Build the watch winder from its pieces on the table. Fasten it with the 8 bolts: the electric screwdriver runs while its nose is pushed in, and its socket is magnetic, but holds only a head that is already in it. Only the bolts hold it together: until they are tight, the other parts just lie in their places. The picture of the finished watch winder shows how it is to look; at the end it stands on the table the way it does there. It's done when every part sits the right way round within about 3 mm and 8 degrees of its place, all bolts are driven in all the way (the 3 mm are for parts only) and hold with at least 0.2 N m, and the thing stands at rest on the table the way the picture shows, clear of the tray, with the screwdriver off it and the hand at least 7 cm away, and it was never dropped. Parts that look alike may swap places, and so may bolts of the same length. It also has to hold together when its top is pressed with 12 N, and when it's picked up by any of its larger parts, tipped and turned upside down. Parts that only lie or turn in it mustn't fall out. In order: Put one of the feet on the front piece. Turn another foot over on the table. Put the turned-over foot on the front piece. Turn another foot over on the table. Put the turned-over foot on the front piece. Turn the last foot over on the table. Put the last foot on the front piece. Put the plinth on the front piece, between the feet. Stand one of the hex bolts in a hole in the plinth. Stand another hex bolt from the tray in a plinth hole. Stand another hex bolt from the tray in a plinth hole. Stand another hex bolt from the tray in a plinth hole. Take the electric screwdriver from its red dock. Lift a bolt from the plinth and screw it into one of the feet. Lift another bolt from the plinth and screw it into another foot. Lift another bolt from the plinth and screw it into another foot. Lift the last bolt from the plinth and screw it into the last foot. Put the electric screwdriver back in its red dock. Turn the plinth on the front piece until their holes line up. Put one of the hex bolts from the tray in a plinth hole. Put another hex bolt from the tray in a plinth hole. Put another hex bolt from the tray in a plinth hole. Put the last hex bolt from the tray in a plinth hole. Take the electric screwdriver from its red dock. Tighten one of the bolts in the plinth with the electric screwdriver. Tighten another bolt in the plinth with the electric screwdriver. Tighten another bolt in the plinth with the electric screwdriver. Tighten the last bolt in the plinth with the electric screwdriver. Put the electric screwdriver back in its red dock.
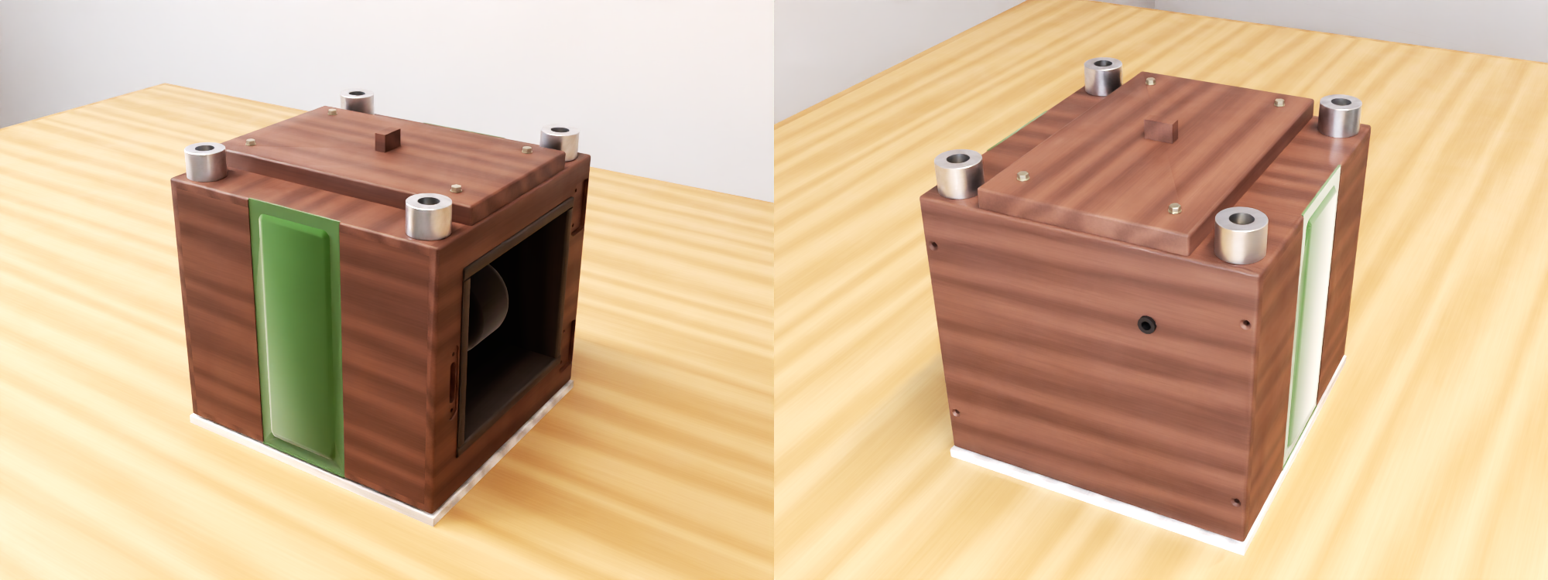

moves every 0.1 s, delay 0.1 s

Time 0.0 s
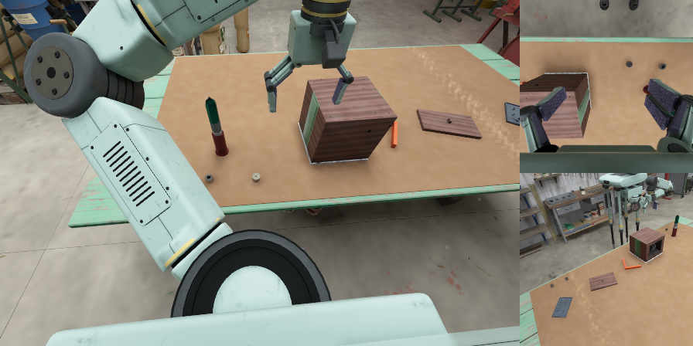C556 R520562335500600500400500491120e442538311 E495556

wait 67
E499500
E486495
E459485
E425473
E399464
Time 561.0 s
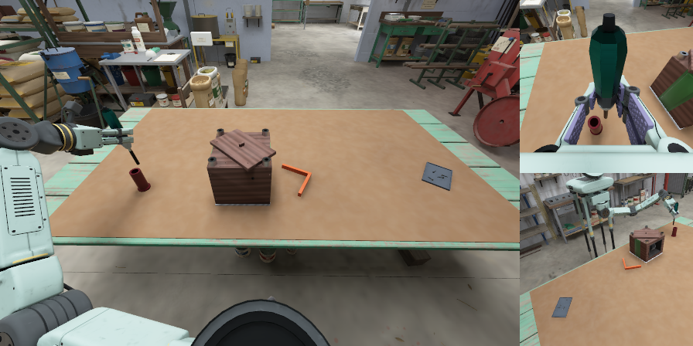C543 R388584383525548584596498472028e412600264 E500543

R484511503500498501500
R494507501
R498506500
R500503500
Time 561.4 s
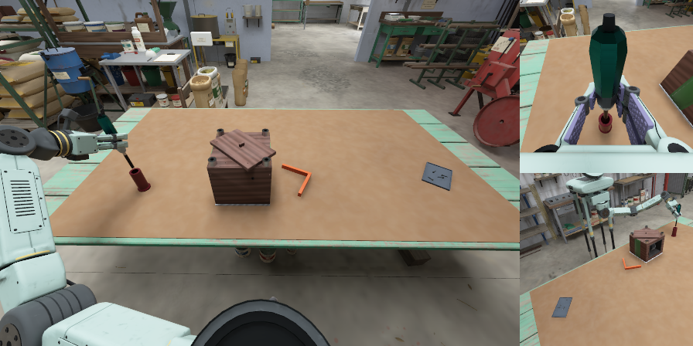C543 R382589385524548584596499474028e412600266 E500543

hold
hold
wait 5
R500502499
R499507499
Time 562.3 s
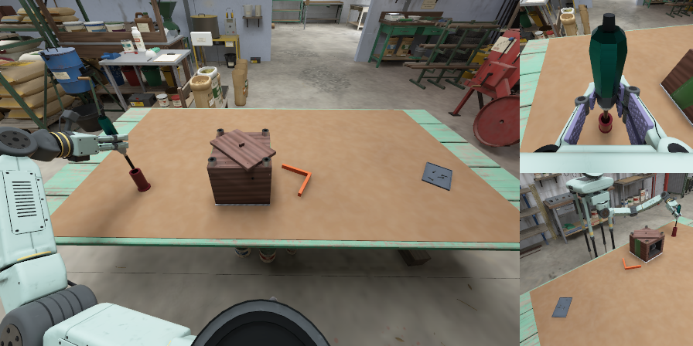C543 R382589385523549584596499474028e413600266 E500543

R499514499
R500522499
R500527499
R500530499
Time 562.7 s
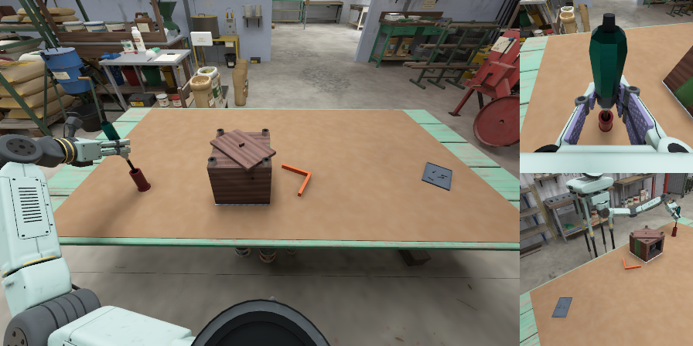C543 R382595384523549584596499474028e413604265 E500543

R500527500
R500524500
R500519500
R500514500
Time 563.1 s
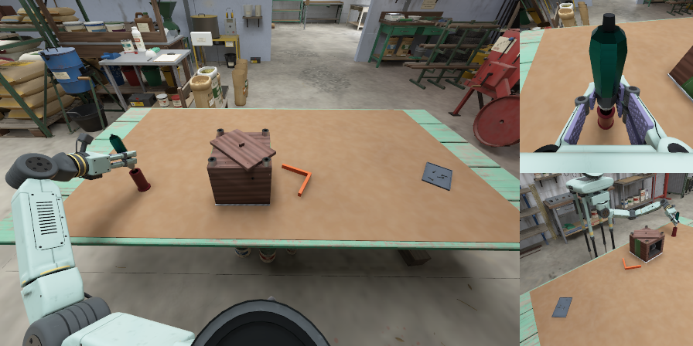C543 R382607384524548584596499474028e415611264 E500543

R500508500
hold
hold
hold
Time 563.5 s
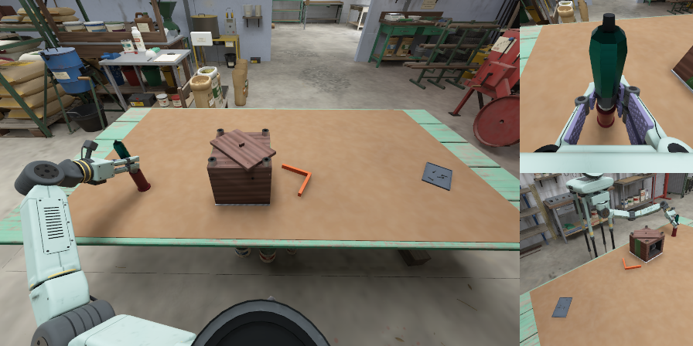C543 R382612384523549584596499474028e416613263 E500543

R500499500
hold
R500500500
R500502499
R500504499
R500505500
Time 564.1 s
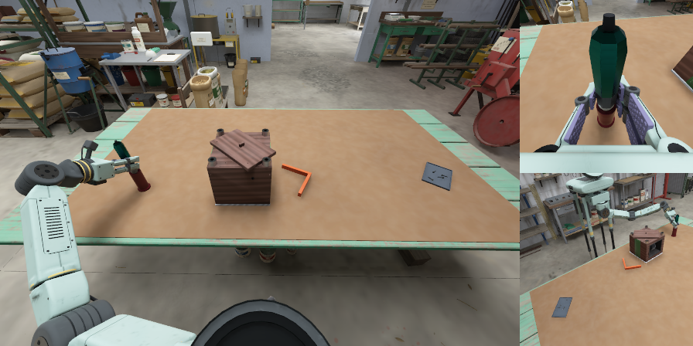C543 R382612385523549584596499474028e416613263 E500543

R500505500
R500505499
R500499500
hold
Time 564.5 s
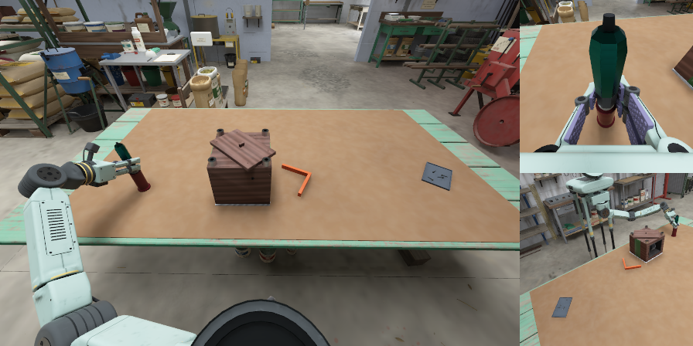C543 R382614385523548585596499474028e417614263 E500543

R499499499
hold
hold
hold
hold
hold
R499500499
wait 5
R499501499500500500514
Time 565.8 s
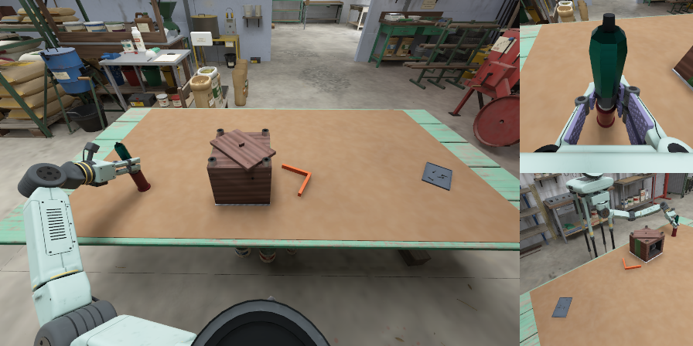C543 R382614385524548584596499474028e417614263 E500543

hold
hold
hold
R500500498500500500507
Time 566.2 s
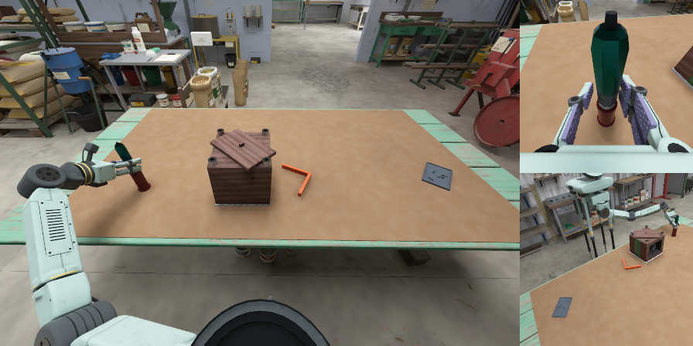C543 R382614384524548584596499474042e417614263 E500543

R497500490
R494499479
R490494469
R489490466
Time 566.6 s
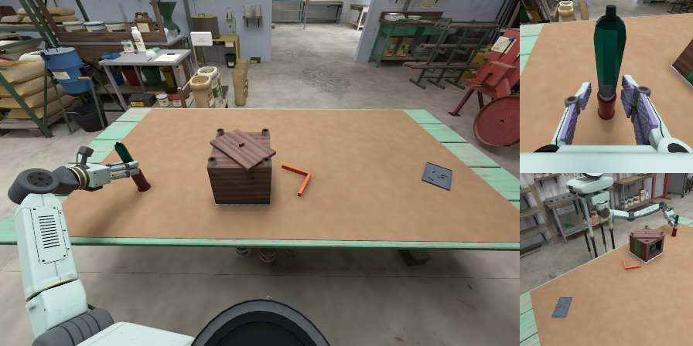C543 R380613378523548585597499474050e417615260 E500543

R492488474
R496488484
R498491492
R499494495
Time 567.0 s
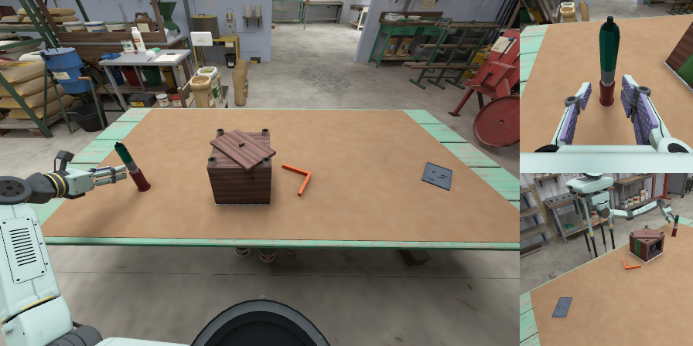C543 R377608369523548585597499474050e416615253 E500543

hold
hold
hold
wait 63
R500497500
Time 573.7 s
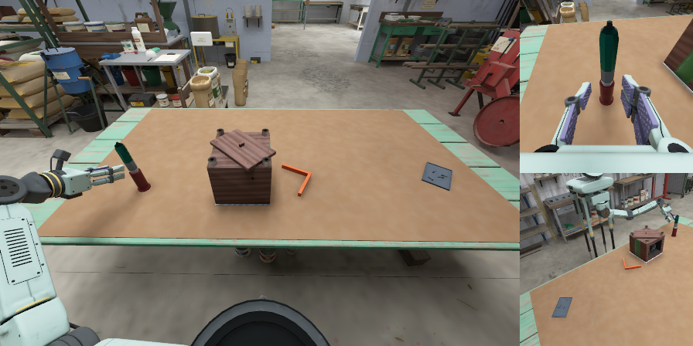C543 R377607368524548584596499474050e415614252 E500543

R501492500
R504486499499501500500
R509482498497501501500
R520477496494503502500
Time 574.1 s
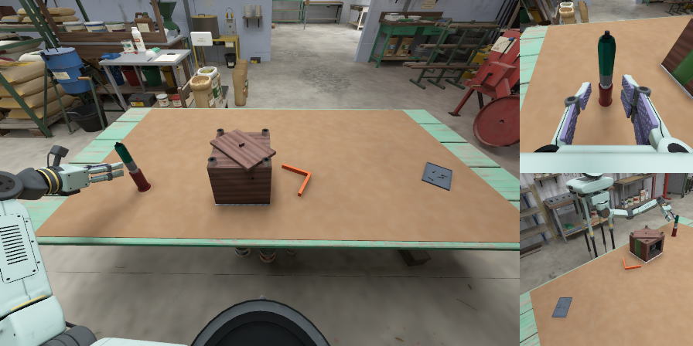C543 R379602367524550583596499473050e414611252 E500543

R533473493492505503472
R542470490490506504500
R544471488488506504500
R546472489487507504500
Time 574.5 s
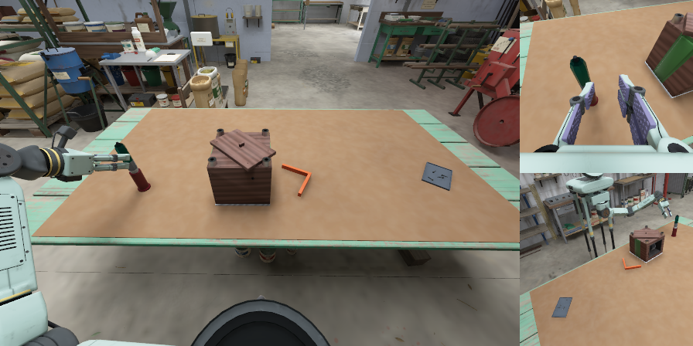C543 R392592364527560575594500467035e412605251 E500543

R547475490487507505500
R549479493487508505500
R551482496486508506500
R551487499486508507500
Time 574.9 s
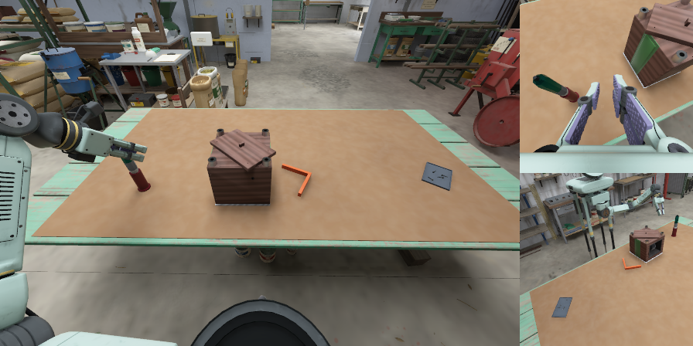C543 R413582360528575560591500458022e409592252 E500543

R553491502485509508500
R553496505485509508500
R554498508485509508500e507460532
R553500511486509509500e511453532
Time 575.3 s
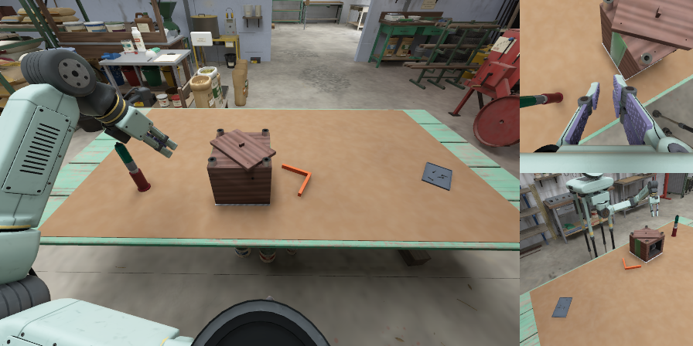C543 R435578362524589539585500447022e409577263 E500543

R551500513487509509500e516449532
R550501516488508509500
R549501521489507509500
R548502525490507508500
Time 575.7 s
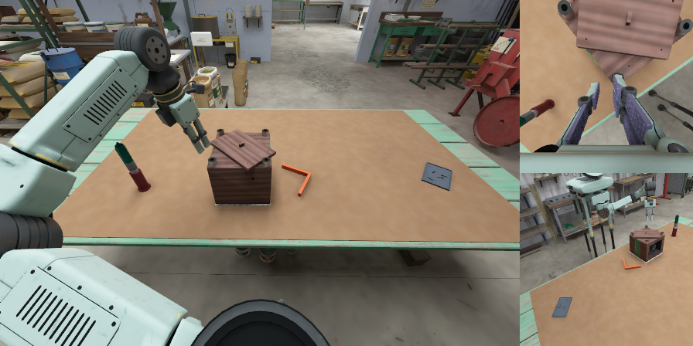C543 R457579368514597518577500437022e416558278 E500543

R544503528491506507500
R540504529493505507500
R536506529495504506500
R528506523496503505500
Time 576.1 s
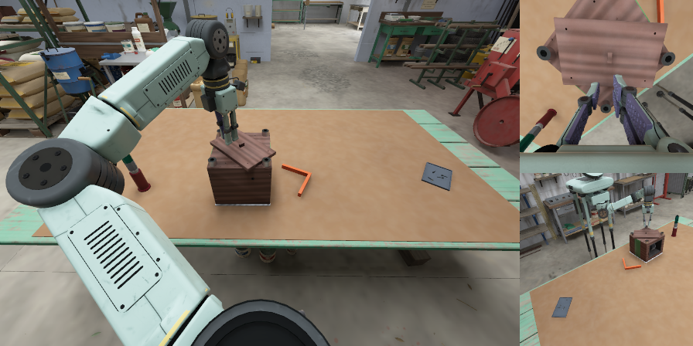C543 R476580380504600504572500430022e431550300 E500543

R518506515498503503500
R509506508499502502500
R504506503
R502504501
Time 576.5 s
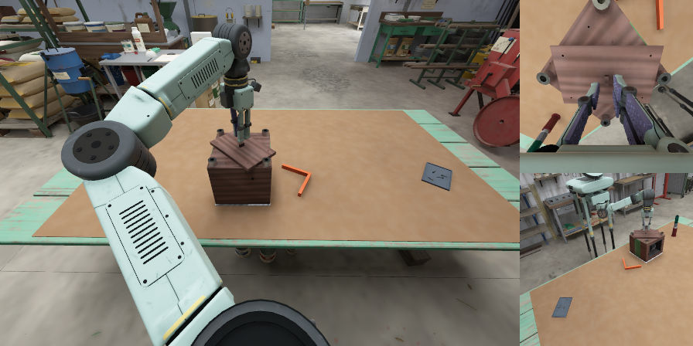C543 R483583386500600500569500428022e441549310 E500543

hold
hold
hold
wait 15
R500501500500500500496
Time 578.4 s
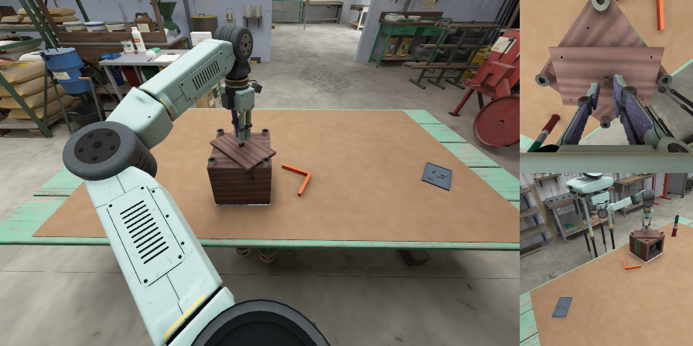C543 R483584386500600500569500428022e441549310 E500543

R500504500
R500508500
R500512500
R500514500
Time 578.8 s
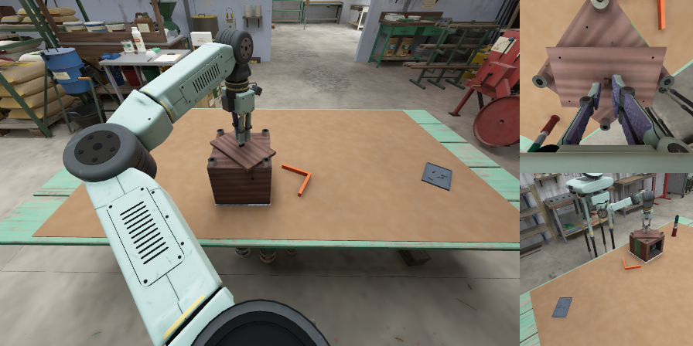C543 R483586386500600500569500428018e441550310 E500543

R500511501
R500507501
R500504500
R500503500
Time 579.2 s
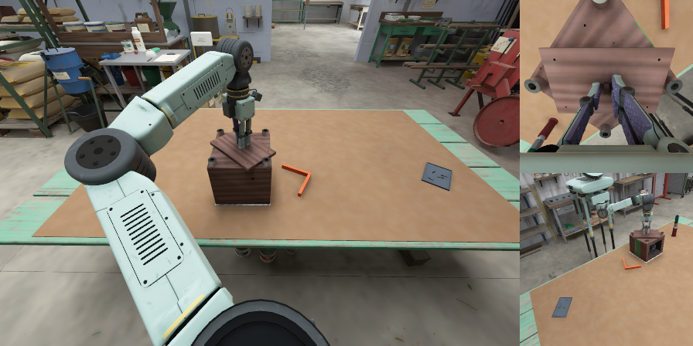C543 R483590386500600500569500428018e440552310 E500543

R500501500
hold
R500500500500500500482
R500500500
hold
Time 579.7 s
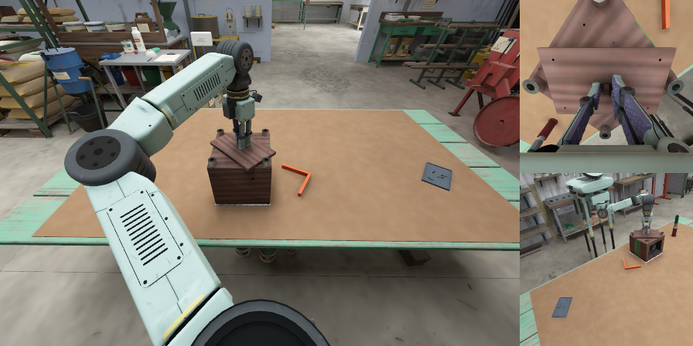C543 R483591386500600500569500428018e439553310 E500543

hold
hold
hold
hold
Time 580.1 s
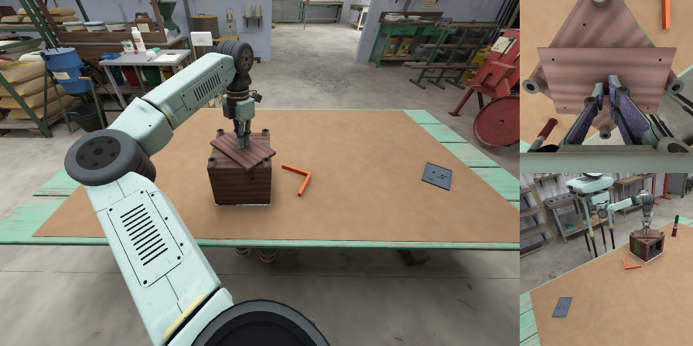C543 R483591386500600500570500428008e439553310 E500543

hold
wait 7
R500499500
R501498500
R501495501
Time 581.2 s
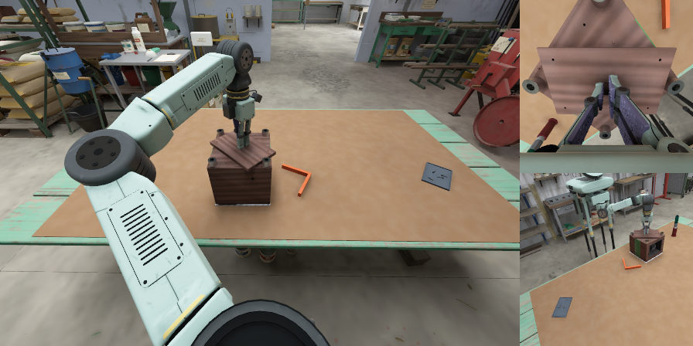C543 R483591386500600500570500428007e439553310 E500543

R501491501
R500489500
R500488499
R499490499500504500500
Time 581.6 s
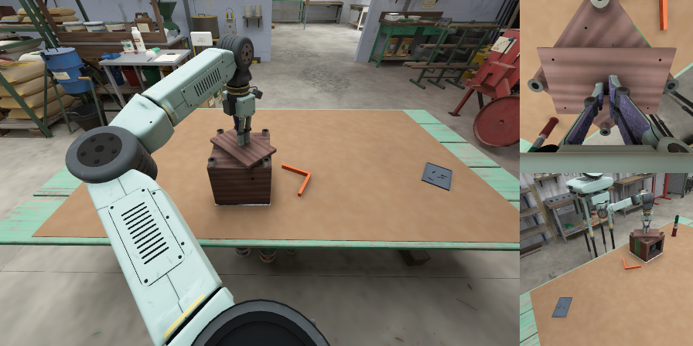C543 R484588386500600500569500428007e440551310 E500543

R497492500500512500500
R493496502500521500500
R490499503500529500500
R488500503500533500500
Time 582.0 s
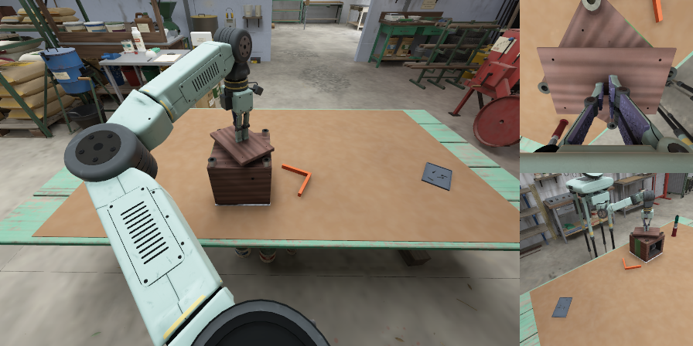C543 R482585386500600500556500417007e441550310 E500543

R488500502500533500500e498496496
R491499502500527500500
R494499501500519500500
R496499501500513500500
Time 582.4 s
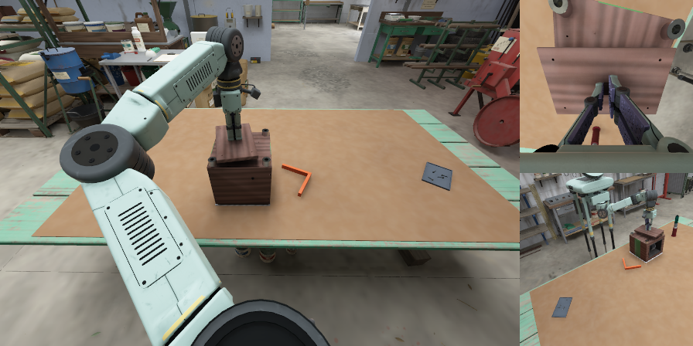C543 R477584387500600500514500401007e440550310 E500543

R497499500500507500500
R499499500501504500500
hold
hold
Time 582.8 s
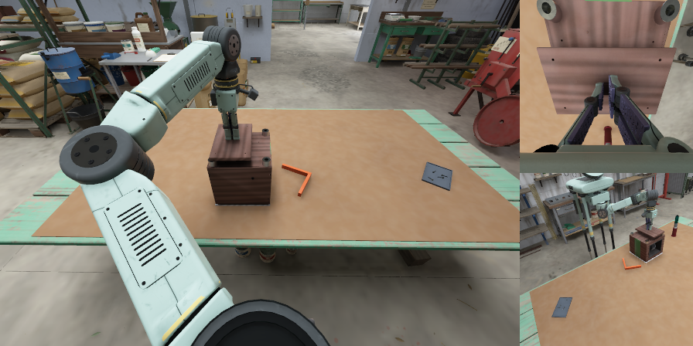C543 R476584388500600500500500400007e440550309 E500543

hold
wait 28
R502499499
R506500499
R512500499500501500500
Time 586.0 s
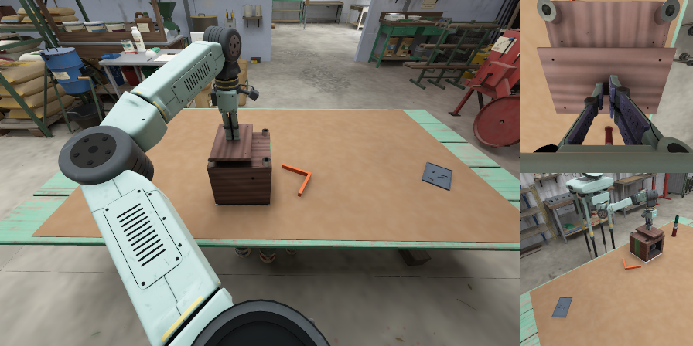C543 R477584387500600500500500400007e440551309 E500543

R516501499
R513505500
R507510500
R503510500
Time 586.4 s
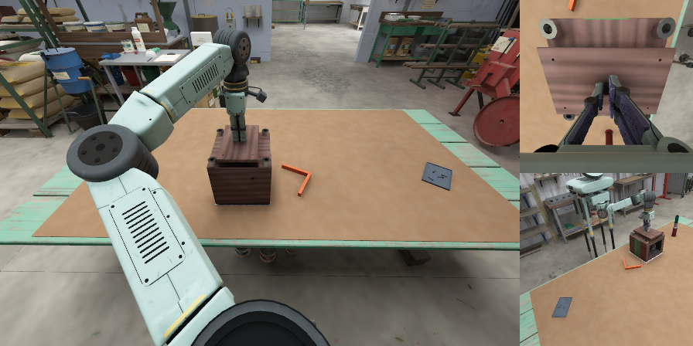C543 R482586387500600500499500400007e441551311 E500543

R501507500
R500504500
R500503500
hold
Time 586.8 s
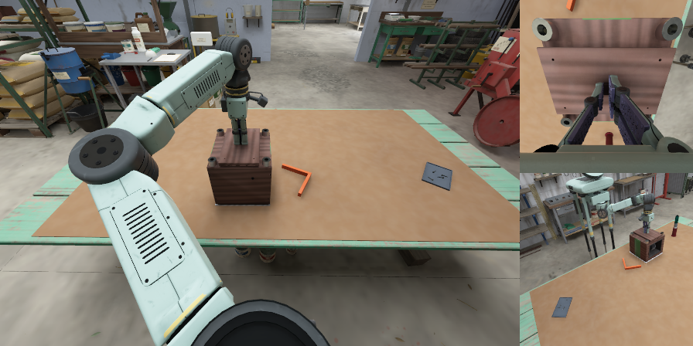C543 R483589387500600500499500400007e440552311 E500543

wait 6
R500500499
R500501499
hold
R500501500
